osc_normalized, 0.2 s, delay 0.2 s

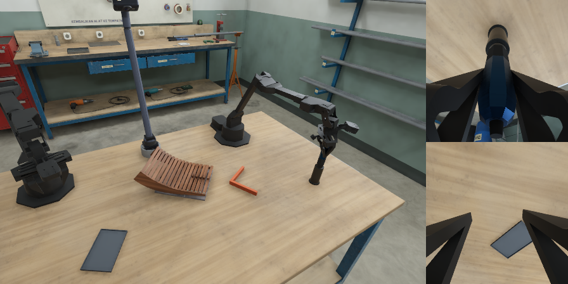R 303 -401 186, 1 0 -100, -28 96 0, 56. L 560 599 164, 13 16 -98, -78 62 0, 27. Camera 1048 -253 751, -72 43 -54, 49 87 4

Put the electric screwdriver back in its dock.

[0.000, 0.000, 0.000, 0.000, 0.000, 0.000, -0.71, 0.000, 0.000, 0.000, 0.000, 0.000, 0.000, -0.58]
